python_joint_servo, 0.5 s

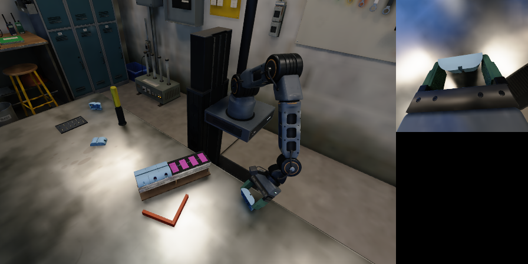R joints 37 48 105 -70 46 -38, 350 -376 802, -33 -60 -73, -87 49 0, 75. Torso joints 480. Base. Camera 484 -862 1476, -50 60 -62, 76 65 2
arm.servo_j([0.642, 0.845, 1.835, -1.218, 0.807, -0.665])
arm.gripper.move(0.075)
torso.move(0.480)
base.move(0.000, 0.000, 0.000)

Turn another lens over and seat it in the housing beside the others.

arm.servo_j([0.813, 0.754, 1.820, -0.729, 0.576, -1.252])
arm.gripper.move(0.060)
